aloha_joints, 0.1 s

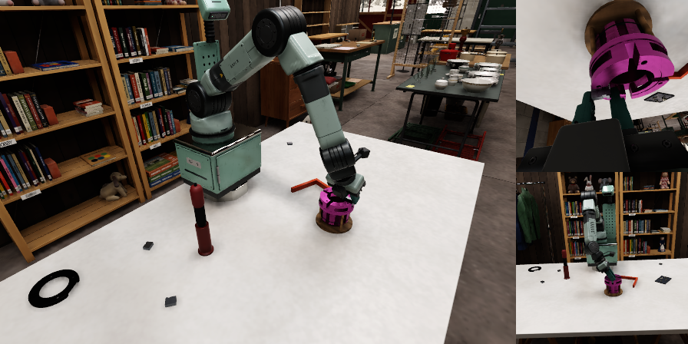R joints 6 50 5 104 54 38 45, 488 72 122, 5 54 -84, -100 9 0, 25. Camera 724 -660 628, -55 67 -50, 78 63 -3
[0.099, 0.877, 0.079, 1.821, 0.943, 0.655, 0.788, 0.27]

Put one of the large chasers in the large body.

[0.103, 0.892, 0.084, 1.818, 0.949, 0.646, 0.776, 0.00]
